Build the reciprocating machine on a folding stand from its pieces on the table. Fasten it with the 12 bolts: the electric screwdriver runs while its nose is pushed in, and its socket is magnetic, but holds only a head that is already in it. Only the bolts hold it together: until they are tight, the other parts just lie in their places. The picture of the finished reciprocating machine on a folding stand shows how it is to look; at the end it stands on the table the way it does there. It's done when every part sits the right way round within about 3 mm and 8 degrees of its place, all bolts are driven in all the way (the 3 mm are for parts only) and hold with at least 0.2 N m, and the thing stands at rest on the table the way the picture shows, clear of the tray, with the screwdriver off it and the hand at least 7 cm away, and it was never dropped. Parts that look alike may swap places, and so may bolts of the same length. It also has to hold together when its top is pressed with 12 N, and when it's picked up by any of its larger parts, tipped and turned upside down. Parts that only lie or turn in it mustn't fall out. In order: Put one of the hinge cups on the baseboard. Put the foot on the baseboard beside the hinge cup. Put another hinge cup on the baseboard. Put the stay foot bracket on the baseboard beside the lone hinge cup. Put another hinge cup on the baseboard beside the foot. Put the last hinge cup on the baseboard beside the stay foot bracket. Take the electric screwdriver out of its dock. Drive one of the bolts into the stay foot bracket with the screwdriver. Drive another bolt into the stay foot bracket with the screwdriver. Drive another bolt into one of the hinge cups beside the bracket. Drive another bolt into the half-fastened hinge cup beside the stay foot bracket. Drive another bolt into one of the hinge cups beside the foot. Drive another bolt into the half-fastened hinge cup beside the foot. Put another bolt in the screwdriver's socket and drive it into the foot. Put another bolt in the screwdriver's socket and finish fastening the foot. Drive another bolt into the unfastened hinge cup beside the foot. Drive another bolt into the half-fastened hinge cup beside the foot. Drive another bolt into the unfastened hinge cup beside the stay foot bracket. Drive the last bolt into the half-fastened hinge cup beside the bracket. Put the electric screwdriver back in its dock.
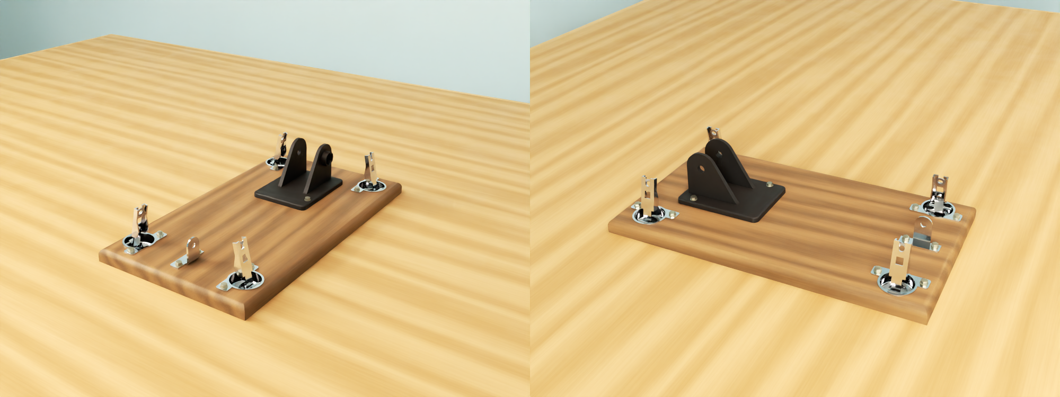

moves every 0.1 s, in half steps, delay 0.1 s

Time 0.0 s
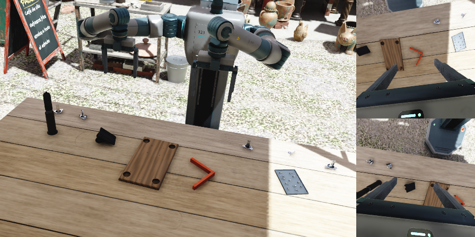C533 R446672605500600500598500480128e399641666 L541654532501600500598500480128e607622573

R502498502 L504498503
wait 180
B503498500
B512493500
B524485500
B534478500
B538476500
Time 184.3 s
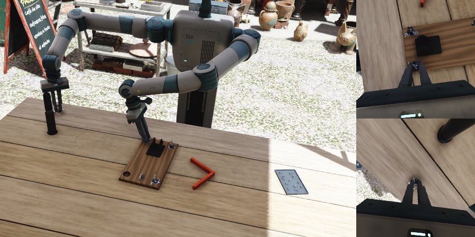C533 R361740627500600500412500453013e378642704 L480738571534594490473499404020e540653574

hold
L504526501
L504516503
L504504503
L504502503
hold
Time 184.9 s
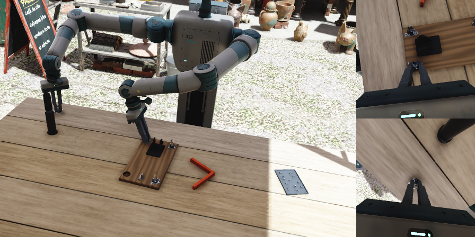C533 R361740626500600501412501453013e378642704 L480738571534594490473500404020e540653573

hold
hold
hold
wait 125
R502494500
R502486500 L504498503
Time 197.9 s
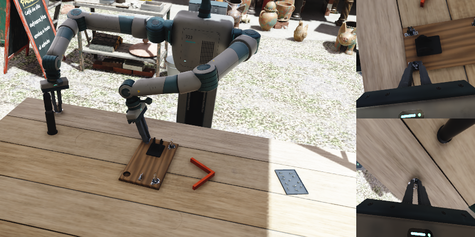C533 R361740626500600500412500453013e378642704 L480738571533594490473500404020e540653573

R502470500 L504492503
R502448498500502500500 L499476504
R507426495500506500500 L495456505500500500503
R517408487500516500500 L498436502498496502500
R531400476500526500500 L509424496497492504493
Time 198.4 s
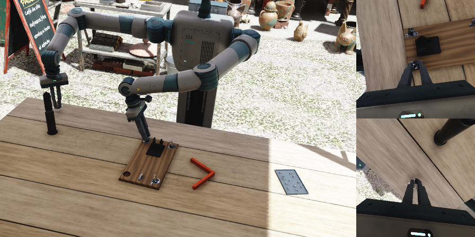C533 R362730625500600500411500455013e379640706 L479733572533594490473500404023e540650573

R553404470500536500500 L534418482495482507500
R576420468502544500500 L559418471492474511500e572442455
R601444473502550500500e496506481 L585426462491468513500
R620466481500552500500 L603436455489464512497e615450443
R633484487500552500500e496514481 L615458451491462513507
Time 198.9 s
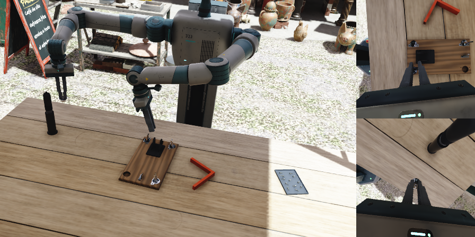C533 R376716620500600501402500483013e378640704 L490719566528595490490493401013e555640564

R638490490500552500500 L623472446491460515500e638474450
R642498493500554498500e495522464 L629488446491460515500
R639496486500554498500 L631492444491458515497
R628498470500554498500 L633496444493458513506
R612498449500554498500e494530405 L631496444493458513500e650496482
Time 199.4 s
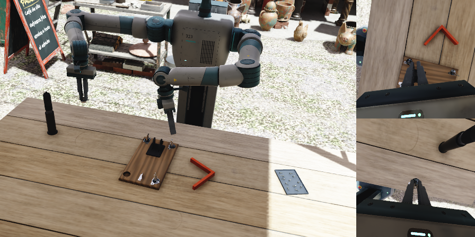C533 R403715616500600500402499518013e377643697 L515715555521597491518487402009e585637555

R595500421500554498500 L631496444493460513500
R583502398500554500500e503532360 L629498446493460513500
R576502384500552500500 L631502446495460513500
R570498379498552502500 L629502446495460513500
R567494377498552502500e527526352 L631500446495458513500
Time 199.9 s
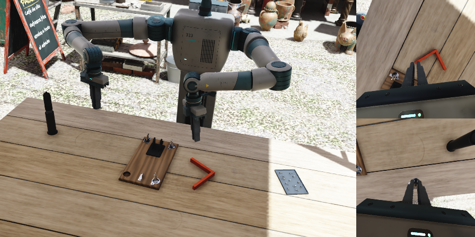C533 R419716597501600501415500552013e378650671 L540716543514599492545486412009e614637554

R567494378498552502500 L630498448495458513500
R565494376498554500500 L630496448497458514500
R565494376500554500500 L630498448497458514500e630506544
R565496374500554500500e555516362 L630498448497460514500
R566498372500552502500 L632498448497460514500
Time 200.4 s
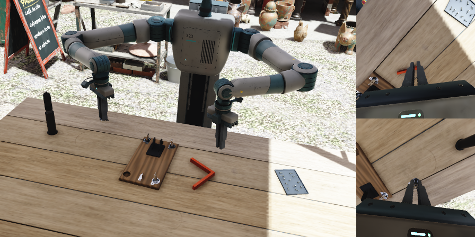C533 R431715573501600501439500579013e385655644 L565716533507600493569490428009e641638561

R564494370498552502500 L633494446499458514500
R564494370498552502500 L633496446499458514500
R562496369498552502500 L631498446499458514500
R563496368498552502500 L629498446501458515500
R564496370498554502500 L629498446501458515500e570508550
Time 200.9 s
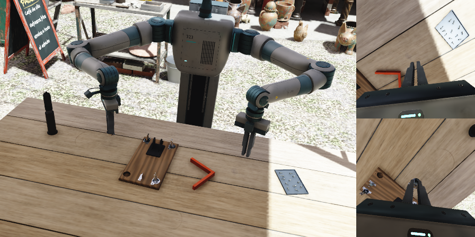C533 R444715547501600501470499595013e400655619 L590715522499600494587498450009e662640573

R565496374498554502500 L629500444502458513500
R567500378498554502500 L629502446502458513500
R564510382498552502500 L625510445502458513500
R564528392498552502500 L618530450504460513500
R558550410498548502500 L609552454504460513500
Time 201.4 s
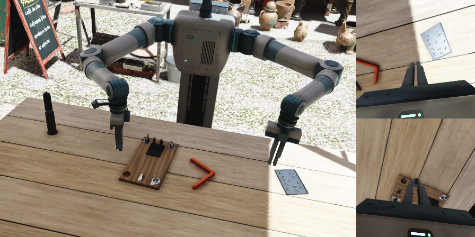C533 R456716523501600501506498600013e421655599 L615717510491599494597508477009e673643581

R548568434496540501500 L599572460504460511500e514532513
R533576456496530501500e565534468 L588582466504464511500
R517574477496518499500 L569580473502470509500e498534500
R506566489498510500500 L547570479501480506500
R500556498 L527556489500488502500
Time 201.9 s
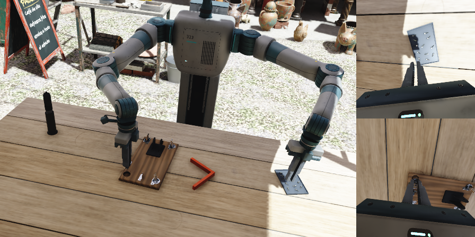C533 R463730513500600500526500597013e432661593 L631732503485599495599515499009e675649584

R500538500 L511536494
R500522502 L504518499
L500508502
hold
hold
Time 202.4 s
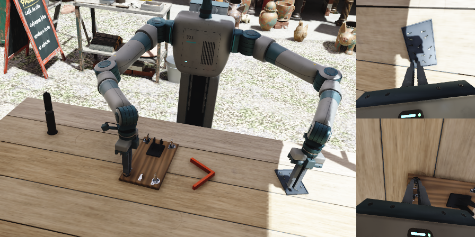C533 R463735513500600500527500596013e433664593 L633737502485599495599515502009e675651583

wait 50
R500500502
R498502502
R500504502
R499506504
R499508504
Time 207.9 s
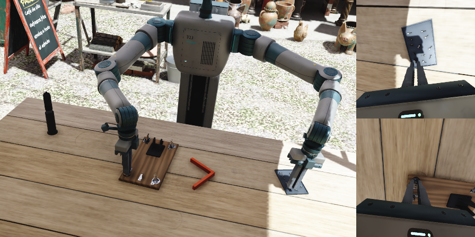C533 R463735512500600500527500596013e434665593 L633737502485599494599515502009e675651583

R497508504
R498510502
R498510502
R500512502
R500510502
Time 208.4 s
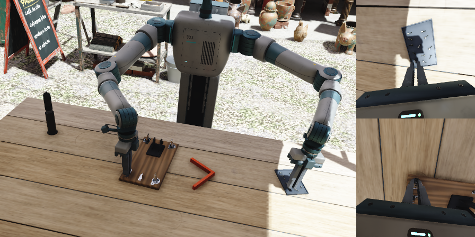C533 R463738513500600500527500596013e434666593 L633737502485599494599515502009e675651583

R500508502
hold
hold
hold
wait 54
R500502502500500498515
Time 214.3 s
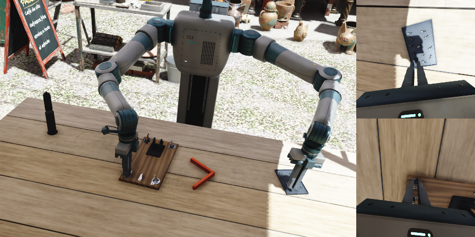C533 R463739513500600500527500596013e434666593 L633737502485599494599515502009e675651583

R500500502500500498512
hold
hold
hold
hold
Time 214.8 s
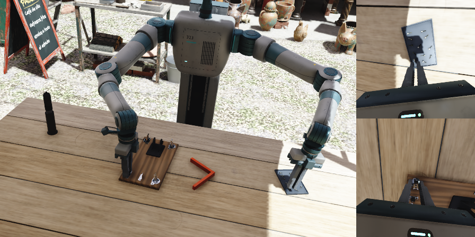C533 R463739513501600500527499596025e434666593 L633737502485599494599515502009e675651583

hold
R498494502
R498486502500500500505
R497468504
R495448505498500500503
R485430513498494500500
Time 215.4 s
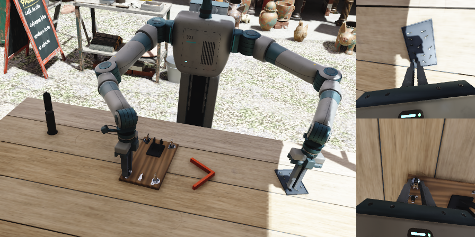C533 R463735513501600500527500596033e433664593 L633737502485599494599515502009e675651583

R471416525500486500506
R447412541500472500500
R424412554500462500506
R410414566500454500500
R400418572502452500506
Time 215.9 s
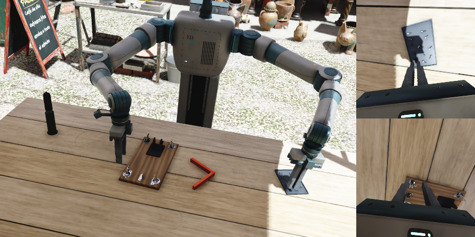C533 R453719520500600499509501600045e420657599 L633737502485599495599515502009e675651583

R400416574502450500500
R400416572502450500506
R400414572502448500500
R400414572500448498505
R400414574502448498500
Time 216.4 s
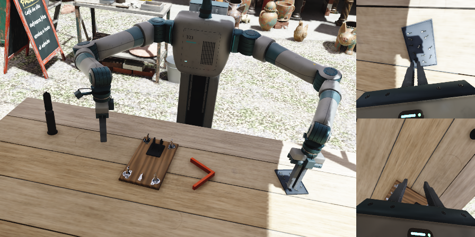C533 R434703534500600500475500597062e404649613 L633737502485599494599515502009e675651583

R402412575500450498500
R403412577502450500500e446452569
R403414577500448500500e449440572
R402418577502448500500
R400424576500448500500
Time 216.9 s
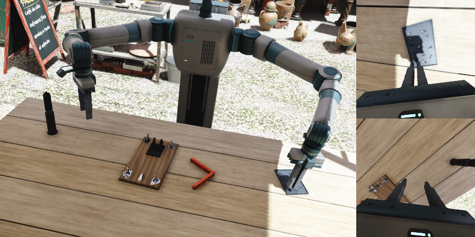C533 R414686548500600500443500582062e393639628 L633737502485599494599515502009e675651583

R395438579500450500500
R388454582500450500500
R383474587502450500500
R381484589502448500500
R381494589500448500500
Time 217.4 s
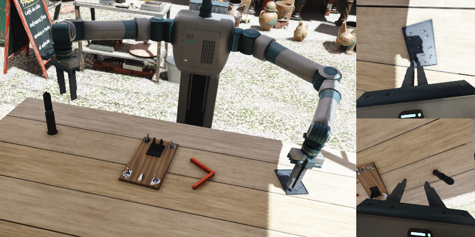C533 R393678564501600500418500558062e384636645 L633737502485599494599515502009e675651583

R381498589500448500500
R385504586500450500500
R394510581500452502500
R416528567500460502500
R439550551500470502500
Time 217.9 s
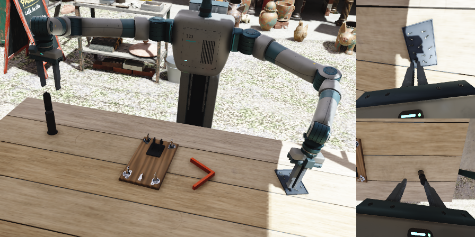C533 R371679579501600500404501528062e379637661 L632737502485599494599515502009e674651583

R463574532e492516533
R482588517 Le496508497
R494594509500496500500e497522514
R499590506500498500500 L502500502
R499574504
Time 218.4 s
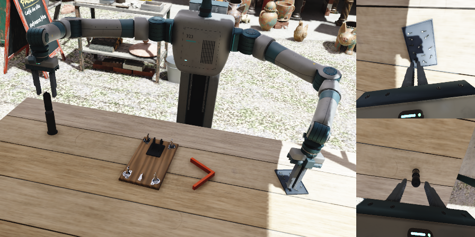C533 R366696583500600500402500520062e378641667 L632737502485599494599515502009e674651583

R499556504
R499534504
hold
R502506502
hold
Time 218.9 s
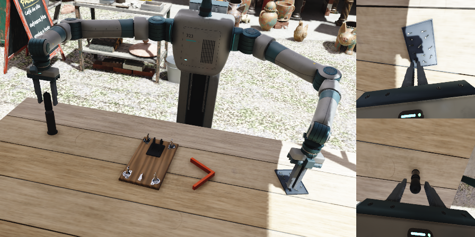C533 R366703584500600500402500520062e378643668 L633737502485599494599515502009e674651583

hold
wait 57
R502500502 L500502500500490500500
R500506500 L499510496500480500500
R500514500 L499516496500478500500
R500524500 L498520498
